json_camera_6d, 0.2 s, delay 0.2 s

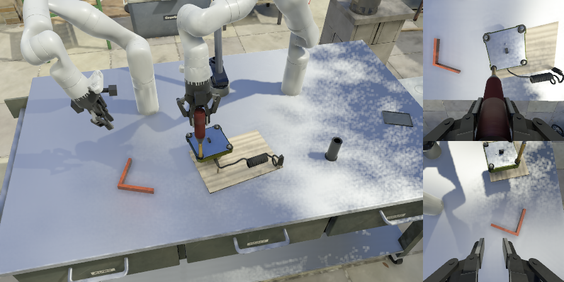R -343 -69 1172, 34 57 75, 20 73 -65, 31. L -37 -69 1118, 2 80 60, 98 -14 14, 38. Camera 1064, 0 -67 -74
{"right": {"position": [-0.343, -0.069, 1.172], "rotation": [0.920, -0.369, -0.132, 0.199, 0.730, -0.653], "gripper": 0.031}, "left": {"position": [-0.037, -0.069, 1.118], "rotation": [-0.194, -0.583, 0.789, 0.981, -0.135, 0.141], "gripper": 0.038}}

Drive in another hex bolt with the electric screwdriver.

{"right": {"position": [-0.343, -0.069, 1.172], "rotation": [0.920, -0.368, -0.132, 0.199, 0.731, -0.653], "gripper": 0.031}, "left": {"position": [-0.037, -0.064, 1.125], "rotation": [-0.192, -0.588, 0.785, 0.981, -0.138, 0.137], "gripper": 0.000}}
